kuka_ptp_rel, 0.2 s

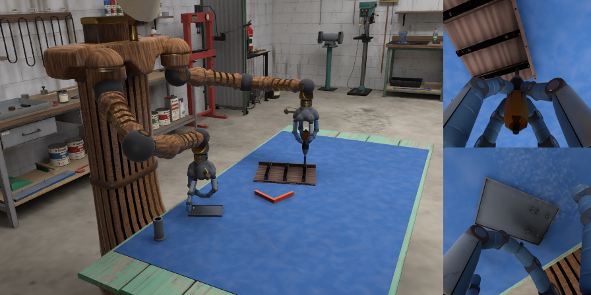R joints 39 79 -116 133 64 -79 -83, 422 -80 54, 0 0 -100, -100 -3 0, 0, tips 0 -7 161, 118 0 176, 0 8 162, -118 0 176. L joints 69 77 -85 92 77 -93 -24, 685 515 180, 3 -2 -100, -70 71 -4, 25, tips 0 21 179, 22 1 178, 1 -23 179, -21 0 178. Torso joints 318. Base. Camera 1338 -1448 866, -48 81 -33, 87 50 -3

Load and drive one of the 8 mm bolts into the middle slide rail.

L: PTP_REL {A1 0.02, A2 -0.06, A3 -0.04, A4 -0.05, A5 -0.06, A6 0.05, A7 -0.06}
L: GRIP(9.6)
